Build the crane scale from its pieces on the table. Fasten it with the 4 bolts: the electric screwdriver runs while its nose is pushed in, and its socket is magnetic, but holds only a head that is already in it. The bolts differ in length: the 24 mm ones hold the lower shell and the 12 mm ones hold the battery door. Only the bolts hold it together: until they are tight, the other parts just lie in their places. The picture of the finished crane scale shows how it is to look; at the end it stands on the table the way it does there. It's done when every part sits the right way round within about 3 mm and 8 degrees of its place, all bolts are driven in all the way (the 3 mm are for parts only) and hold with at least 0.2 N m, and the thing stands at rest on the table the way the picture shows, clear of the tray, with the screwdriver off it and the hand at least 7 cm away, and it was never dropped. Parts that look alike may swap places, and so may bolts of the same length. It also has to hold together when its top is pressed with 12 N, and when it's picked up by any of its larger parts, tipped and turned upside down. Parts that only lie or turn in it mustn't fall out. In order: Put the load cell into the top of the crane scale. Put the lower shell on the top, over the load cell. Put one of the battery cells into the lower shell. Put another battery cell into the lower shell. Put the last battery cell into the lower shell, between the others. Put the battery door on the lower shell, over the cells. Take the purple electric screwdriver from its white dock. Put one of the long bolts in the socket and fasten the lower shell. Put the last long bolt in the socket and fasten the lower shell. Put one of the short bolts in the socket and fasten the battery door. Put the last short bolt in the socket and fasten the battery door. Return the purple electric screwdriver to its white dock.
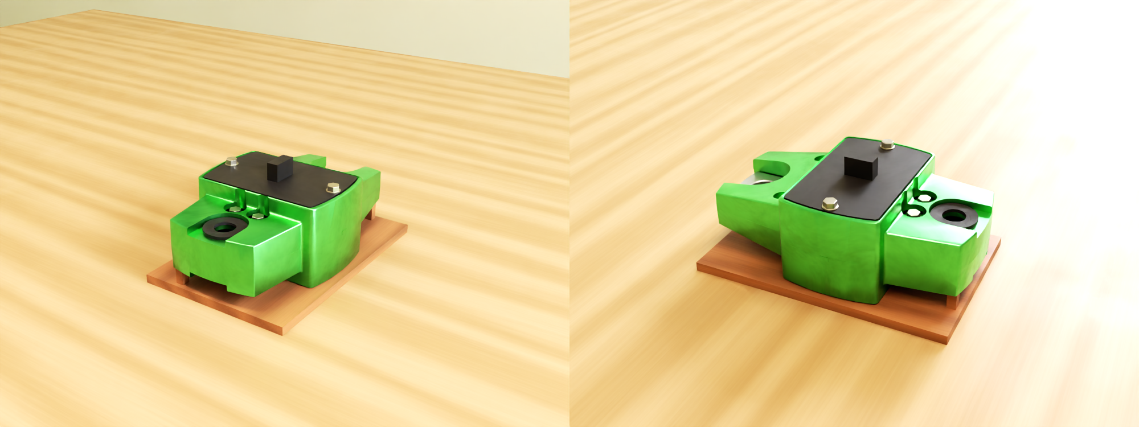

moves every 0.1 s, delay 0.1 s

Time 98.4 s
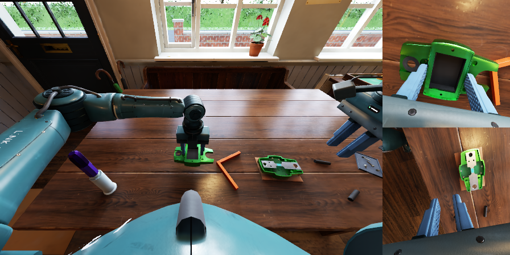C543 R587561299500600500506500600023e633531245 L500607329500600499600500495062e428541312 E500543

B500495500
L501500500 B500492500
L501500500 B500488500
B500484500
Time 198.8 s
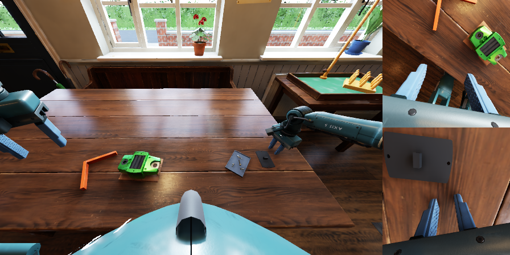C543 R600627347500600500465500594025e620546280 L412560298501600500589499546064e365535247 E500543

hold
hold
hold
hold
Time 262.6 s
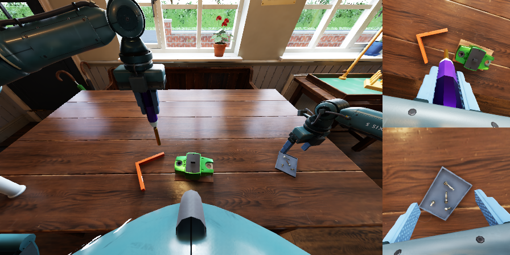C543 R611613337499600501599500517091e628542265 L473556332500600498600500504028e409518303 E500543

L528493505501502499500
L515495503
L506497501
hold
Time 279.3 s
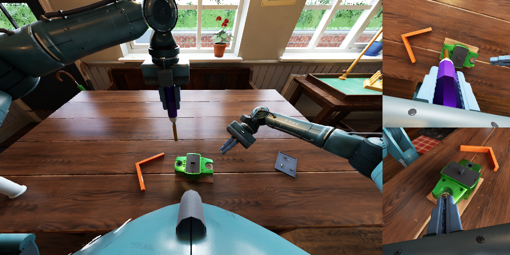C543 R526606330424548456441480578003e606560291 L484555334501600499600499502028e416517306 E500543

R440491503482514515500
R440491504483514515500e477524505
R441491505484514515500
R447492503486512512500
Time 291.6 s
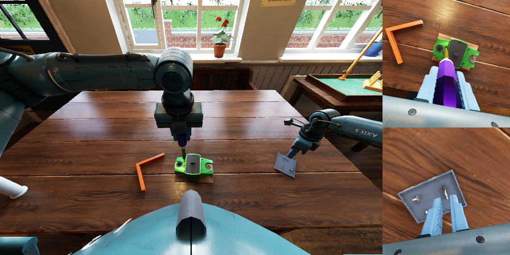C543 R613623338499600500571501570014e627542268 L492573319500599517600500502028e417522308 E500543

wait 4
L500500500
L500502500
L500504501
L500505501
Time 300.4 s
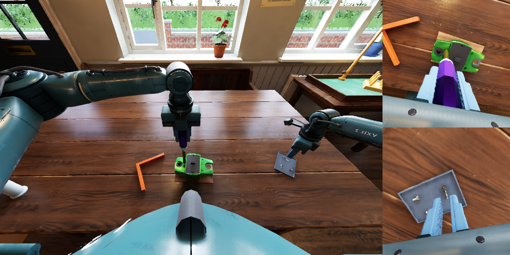C543 R613623338499600500571501570014e627542269 L492584327500600500600500503028e418531310 E500543

L500505500
hold
L500504501
hold
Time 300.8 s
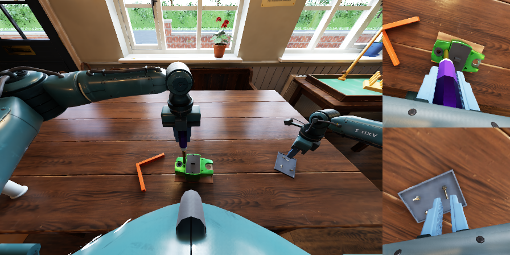C543 R613623338499600500571501570014e627542269 L492584327500600500600500503028e418532310 E500543

L500504500
L500505500
hold
hold
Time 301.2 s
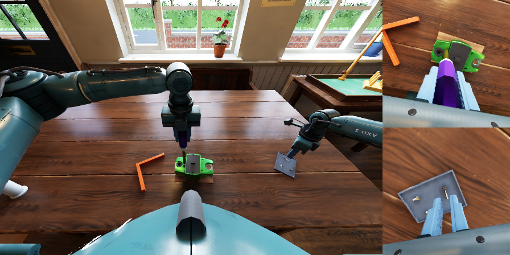C543 R613623338499600500571501570014e627542269 L492584327500600500600500503028e418532310 E500543

hold
hold
hold
hold
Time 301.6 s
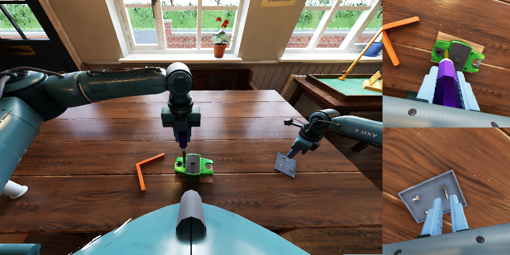C543 R613623338499600500571501570014e627542269 L492584327500600500600500503028e418532310 E500543

L500505500
hold
hold
hold
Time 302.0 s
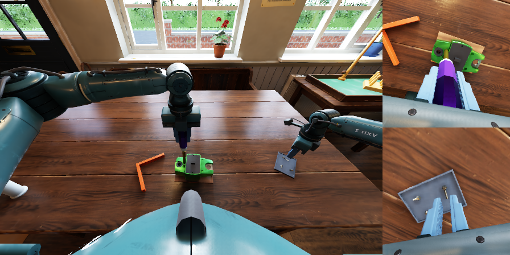C543 R613623338499600500571501570014e627542269 L492585327500600500600500503028e418532310 E500543

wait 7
L500504501
L500502501
L500500501
L500499500
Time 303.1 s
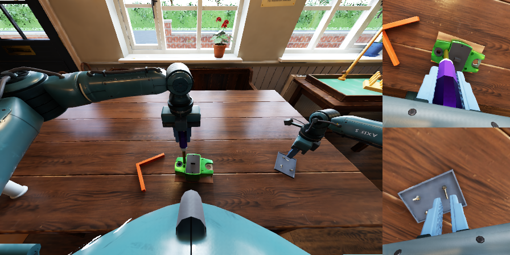C543 R613623338499600500571501570014e627542269 L492584327500600500600500503028e419532310 E500543

L500499500
L500498500
L500498500
L501496500
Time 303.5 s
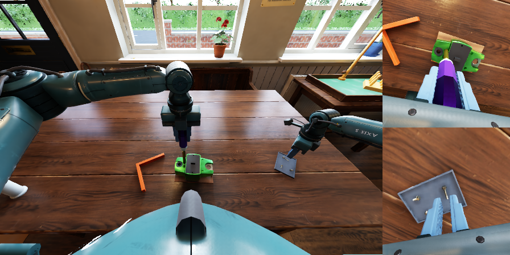C543 R613623338499600500571501570014e627542268 L491584327500600500600500503028e418531310 E500543

L501494500
L501489501
L500485501
L500483500
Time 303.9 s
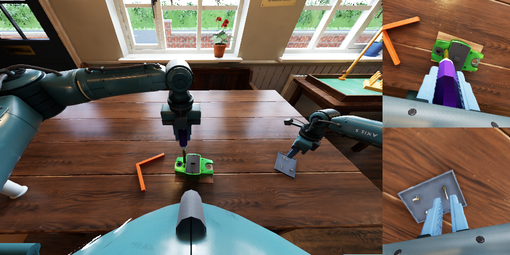C543 R613623338499600500571501570014e627542268 L492582327500600500600500503028e419530310 E500543

L499483499
L500485500
L500489500
hold
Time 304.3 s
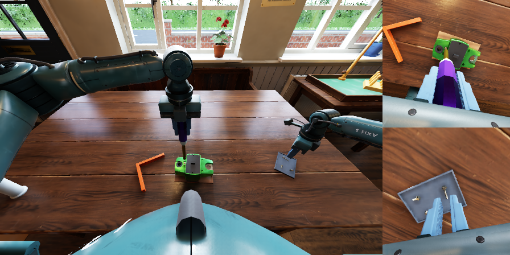C543 R613623338499600500571501570014e627542268 L492575327501600500600499503028e419527309 E500543

L500498500
hold
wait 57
R500500500500500500496
R500501500
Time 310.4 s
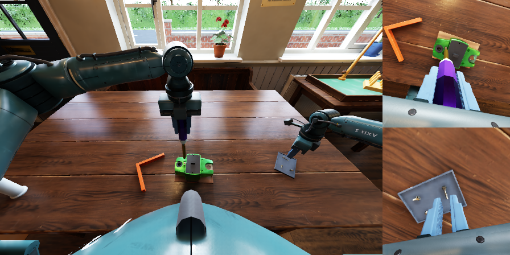C543 R613623338499600500571501570014e627542268 L492574327501600500600499502028e419527309 E500543

R500504500
R500506500500499500500
R500506500
R499506500
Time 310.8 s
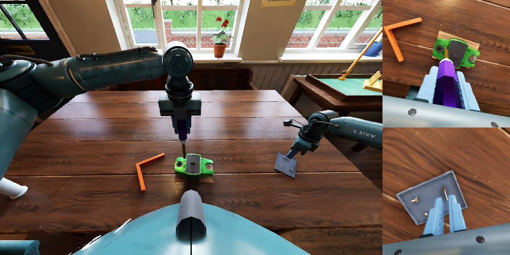C543 R613625338499600500571501571010e627543269 L492574327501600500600499502028e419527309 E500543

R499506499500499499500
R500506499
R500506500
R499506500
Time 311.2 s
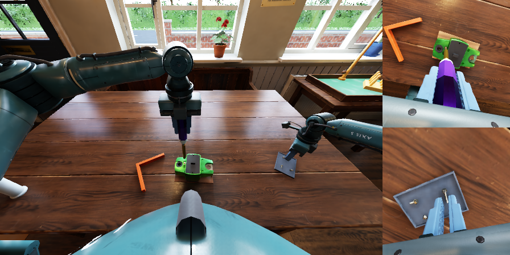C543 R613627338500600500570500571010e626544269 L492574327501600500600499502028e419527309 E500543

R499505500
R500504500
R500504500
R500505500
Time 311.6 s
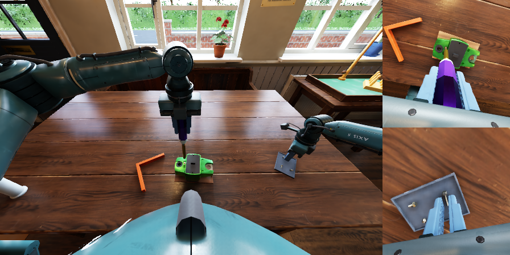C543 R613630338500600500570500572010e626545270 L492574327501600500600499502028e419527309 E500543

R501505499
R501504499
R500503500
R500503501
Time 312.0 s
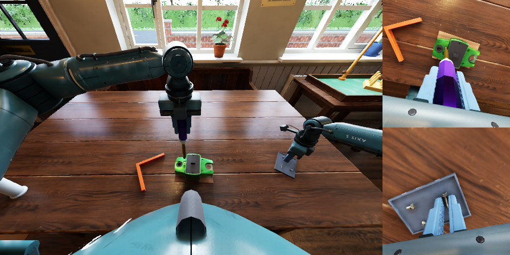C543 R613631338500600500570500571010e626545270 L492574327501600500600499502028e419527309 E500543

R500503500
R500500500
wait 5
R500500500500500500503
R500500500500499500503
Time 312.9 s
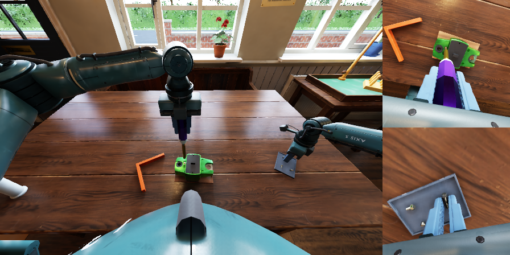C543 R613632338500600500570500571010e626545271 L492574327501600500600499502028e419527309 E500543

R500499500500499500503
R499499501500500500496
R498499503
hold
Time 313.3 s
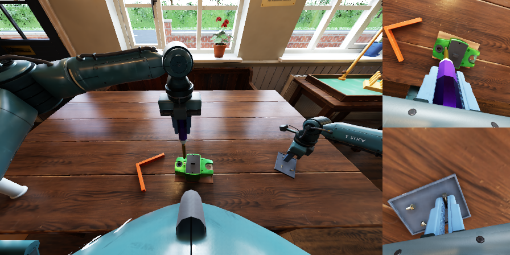C543 R613631338500600500570500572007e626545271 L492574327501600500600499502028e419527309 E500543

R499500501500500500493
hold
hold
hold
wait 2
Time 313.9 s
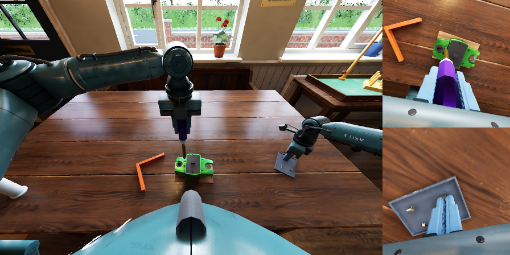C543 R612631338500600500570500572003e625545271 L492574327501600500600499502028e419527309 E500543

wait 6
R500496500 L498495501
R500490500 L496490503
R497478500501499501500 L492479508
R492468499501498503500 L487469512
R476468499502496508500 L485463513
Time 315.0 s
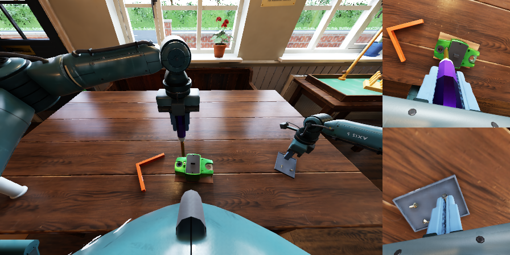C543 R611625338499600501569500572003e627543268 L489568329501600500600499502028e417524308 E500543

R458474500503493514500 L485463513
R447484499504490518500 L488474511
R443490498504489520500 L492487507
R443493498505489521500 L496497504
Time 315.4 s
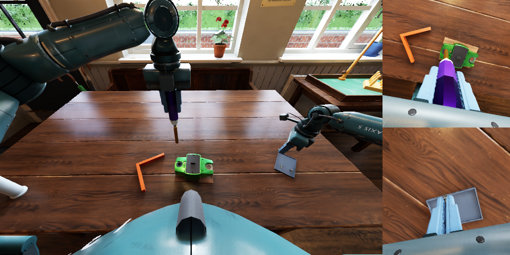C543 R597616338482598504561508578003e628542267 L484556334501600500600499502028e416520307 E500543

R443493498505489521500
R442494498505489521500e497504507
R441495499505489521500 Le499498499
R441494499505489521500
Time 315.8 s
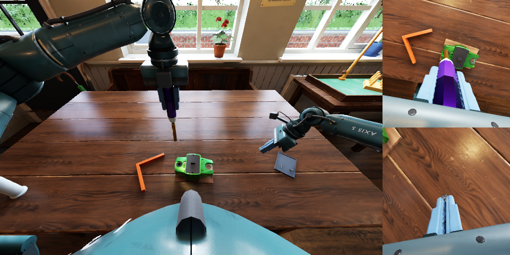C543 R570613337451587505542519589003e626544269 L483555335501600500600499502028e416519307 E500543

R441494498505489521500
R442494498506489521500
R443493498506489521500 L500499500
R444492497505489520500
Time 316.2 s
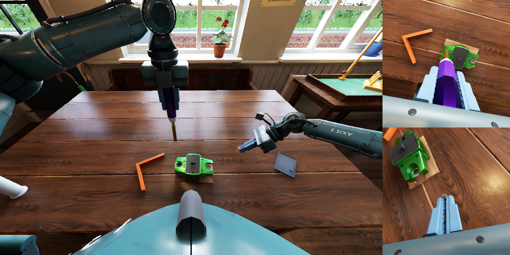C543 R546610336427568501521521596003e622551275 L483556335501600500600499502028e416519307 E500543

R444491496505489520500
R444491496505489521500
R444492496505490521500
R444492496505490521500
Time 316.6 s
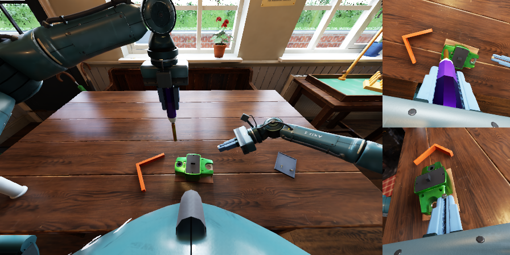C543 R522607335411544492499517599003e613563283 L483556335501600500600499502028e416519307 E500543

R444491497505489520500
R444491497505489520500e460530520
R445492496505490520500
R452493495504492516500
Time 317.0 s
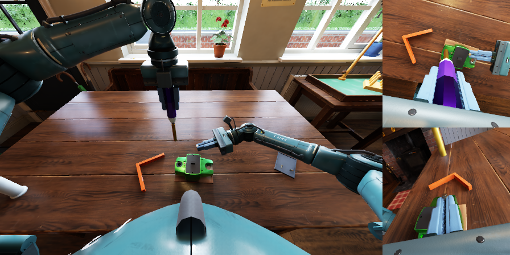C543 R499603333404518479480507598003e597576291 L483556335501600500600499502028e416519307 E500543

R460493494503494510500
R472494495502497505500
R482495495
R491497497
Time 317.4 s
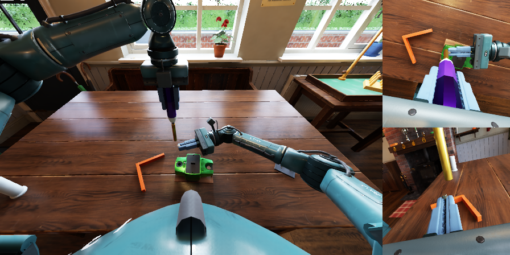C543 R485601332404506472472500596003e588580294 L483555335501600500600499502028e416519307 E500543

hold
hold
hold
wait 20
L500500498
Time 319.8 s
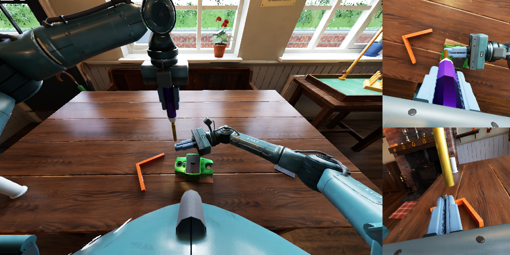C543 R482600331404506473473500596003e587580294 L483556335501600500600499502028e416519307 E500543

L500501496
L500503494
L500504493
L500504494
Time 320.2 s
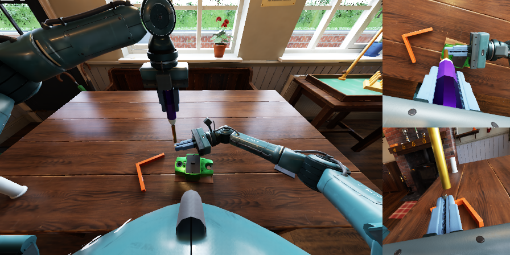C543 R482600331404506473473500596003e587580294 L483557333501600500600499502028e415520306 E500543

L500504497
L499504499
L499505499
L500505499
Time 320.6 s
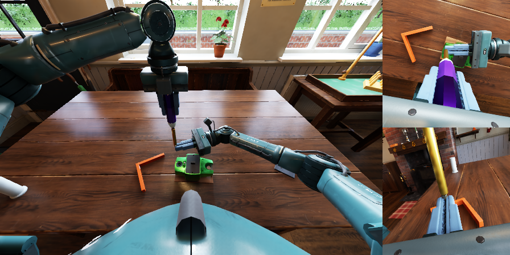C543 R482600331404506473473500596003e587580294 L483559332501600500600499502028e414521306 E500543

L500505500
R500498500500500501500 L500506500
L500507499
L500507499
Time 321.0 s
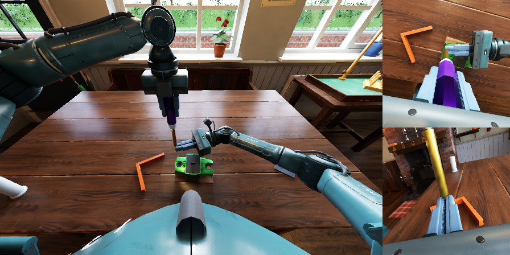C543 R483601331404506473473500596003e587580294 L483561332501600500600499502028e414522306 E500543

hold
L500502500
L500498500
L500498499
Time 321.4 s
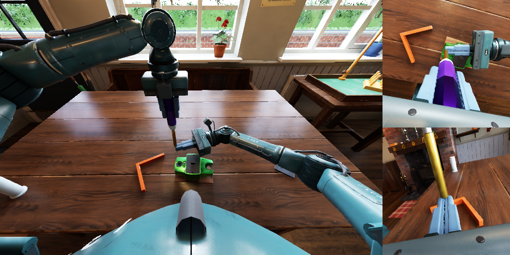C543 R483600331404506473473500596000e587580294 L483561331501600500600499502028e414522306 E500543

hold
hold
L500501500
hold
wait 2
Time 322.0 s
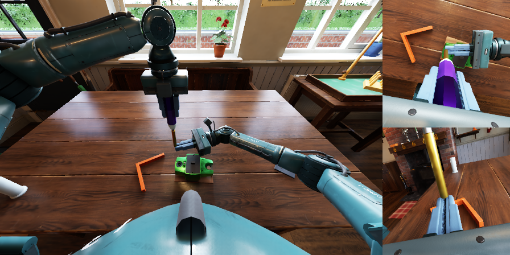C543 R483600331404506473473500596003e587580294 L483560331501600500600499502028e414522306 E500543

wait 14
L500500500
L500499500
L500498500
R500500500500500500514 L501498500
R500501500500500500511
hold
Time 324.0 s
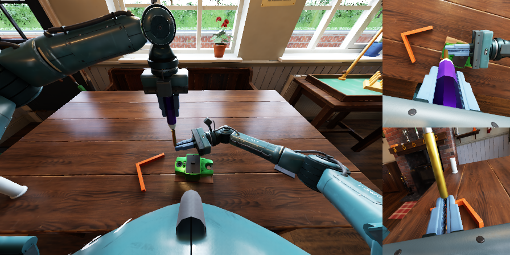C543 R482600331404505473472500596013e587580294 L483560331501600500600499502028e414521307 E500543

hold
R501500500
R506500501
R513499503500500499500 L500499499
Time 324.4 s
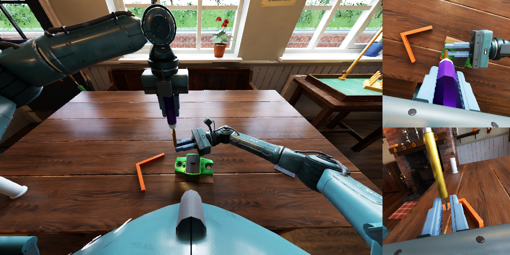C543 R483600331404505473472500596014e587580294 L483560331501600500600499502028e414521307 E500543

R525500505497502496500 L501500496501500500500
R536500506493505492500 L503502492502500500500
R547503503485509484500e541473489 L507505486505500500500
R552506500478512477500 L511508479507500500500
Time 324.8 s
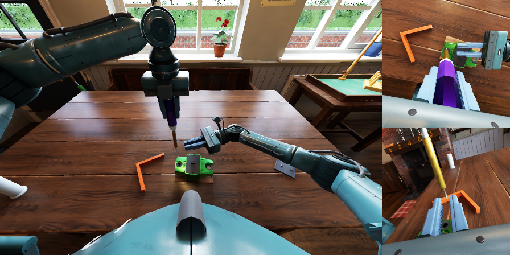C543 R497600333404515478480513597014e599574290 L484561328501600503600499502028e413521306 E500543

R555508498474515473500 L514511473508500500500
R556508497473516472500 L516514469508500500500
R557508496473516472500 L513517474507500500500
R558508496474517473500 L509518481505500500500e506500502
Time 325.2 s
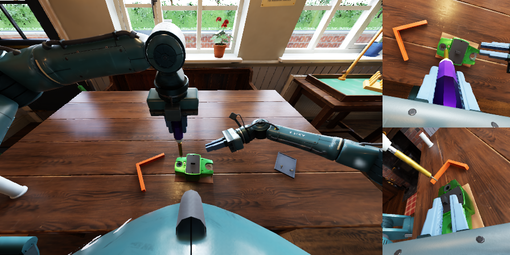C543 R517603332410541487509546588014e612561285 L490566318500599514600499503028e415522307 E500543

R558507497475520473500e521461483 L505515491
R558506497477522474500 L502511497501500500500
R558505496479524475500 L500506499
R559507496480526475500
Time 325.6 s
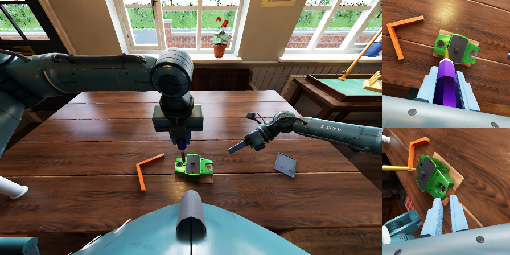C543 R541607331428569493552561560014e621546278 L492573315500598517600499503028e417522308 E500543

R559506496483529476500
R559506495485531476500
R559506495488532477500
R560505496490533477500
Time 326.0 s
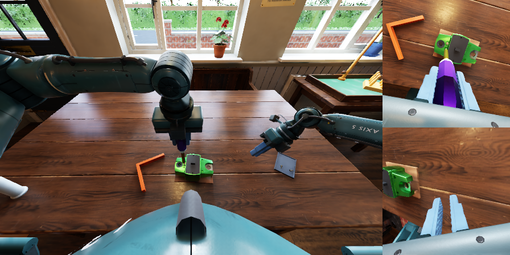C543 R569609329456590501590543510014e628538266 L491573315500598517600499503028e416523308 E500543

R559504496491534477500
R557505496492533477500e503494490
R552510496493530479500
R543515496494525482500
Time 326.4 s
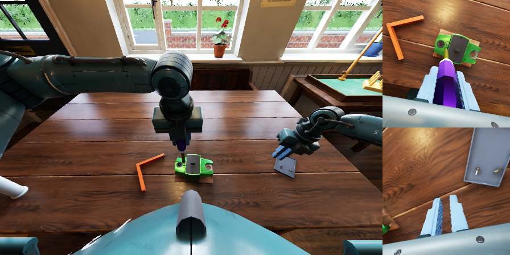C543 R590612327484599503593516469014e630537260 L491574315500598517600499503028e416523308 E500543

R530523496496517487500
R516527498498509493500
R507525499499504497500
R502517500
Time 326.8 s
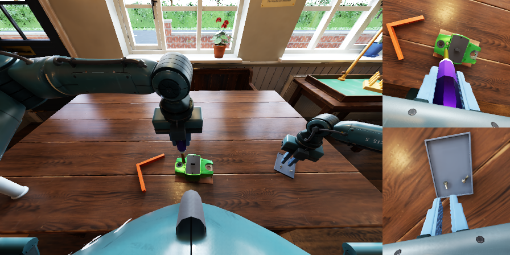C543 R601622326500600500585500448014e629538263 L491574315500598517600499503028e416523308 E500543

R500508500
R500503500
hold
hold
hold
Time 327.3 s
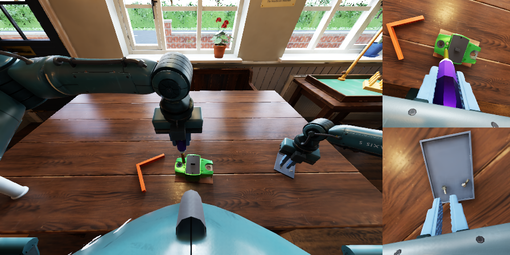C543 R601625326500600500585500448014e629539263 L491574315500598517600499503028e416523308 E500543

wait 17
L500500500
L500503501
L500505501
L500505501
L500504501
